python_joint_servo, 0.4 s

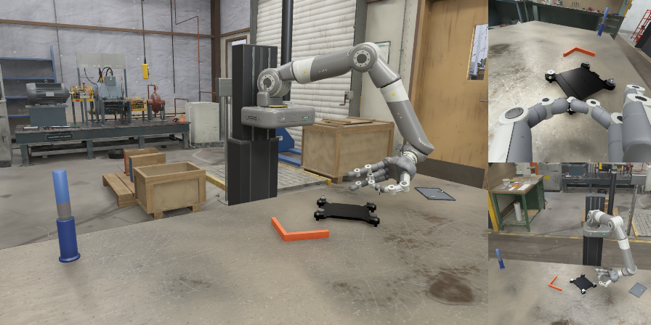R joints -24 70 9 83 -96 101 -148, 595 51 72, 10 -90 -41, -99 -14 7, 2, tips 0 -14 158, 30 108 170, 0 11 160, -30 105 171. Torso joints 796. Base. Camera 1328 -952 426, -83 52 -22, 53 85 0
arm.servo_j([-0.425, 1.224, 0.152, 1.455, -1.675, 1.757, -2.575])
arm.gripper.move(0.002)
arm.move_thumb(0.000, -0.014, 0.158)
arm.move_index(0.030, 0.108, 0.170)
arm.move_middle(0.000, 0.011, 0.160)
arm.move_ring(-0.030, 0.105, 0.171)
torso.move(0.796)
base.move(0.000, 0.000, 0.000)

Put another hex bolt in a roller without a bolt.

arm.servo_j([-0.453, 1.269, 0.081, 1.519, -1.760, 1.744, -2.497])
arm.gripper.move(0.000)
arm.move_thumb(0.000, -0.011, 0.157)
arm.move_index(0.030, 0.113, 0.166)
arm.move_middle(0.000, 0.007, 0.158)
arm.move_ring(-0.030, 0.106, 0.171)
